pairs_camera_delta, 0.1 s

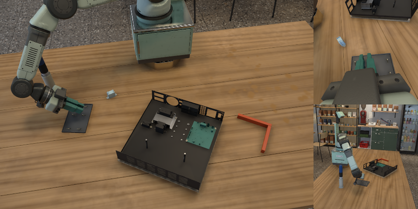R -311 15 1095, 79 37 48, 3 77 -64, 11. Camera 892, -2 -64 -76

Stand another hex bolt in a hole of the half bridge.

position x=+0 y=+3 z=+4
